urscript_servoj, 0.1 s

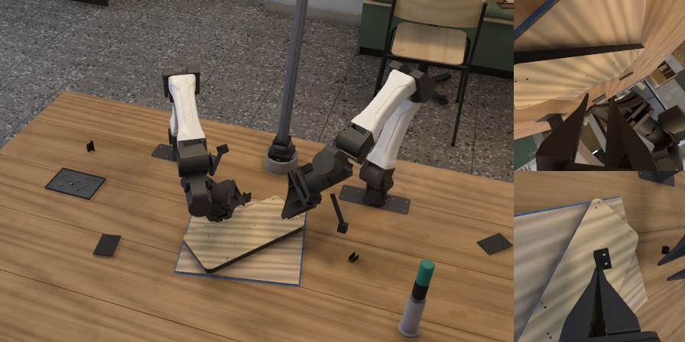R joints 31 25 90 65 50 21, 287 -25 98, -34 55 -76, -4 80 59, 1. L joints 26 -25 142 21 55 -83, 313 109 107, 25 -76 -60, 75 -25 62, 27. Camera 1355 363 1150, -73 -24 -64, -32 95 1
servoj([0.5329, 0.4432, 1.5761, 1.1412, 0.8709, 0.3734]) # right
rq_move(250) # right
servoj([0.4471, -0.4347, 2.4750, 0.3626, 0.9555, -1.4472]) # left
rq_move(162) # left

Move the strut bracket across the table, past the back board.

servoj([0.6005, 0.4389, 1.5666, 1.1457, 0.9246, 0.2451]) # right
rq_move(255) # right
servoj([0.3484, -0.4607, 2.4975, 0.3752, 1.0068, -1.2696]) # left
